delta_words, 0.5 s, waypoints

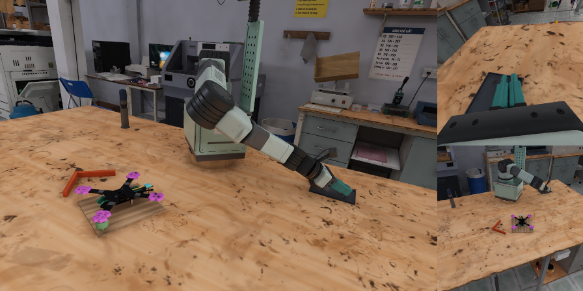R 452 421 735, 89 46 -6, -8 2 -100, 6. Camera 1220, 3 37 93, 100 -7 0

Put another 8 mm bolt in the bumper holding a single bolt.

R left 172 up 28 near 65 tipaway 10 cw 19 tipleft 9 close 6
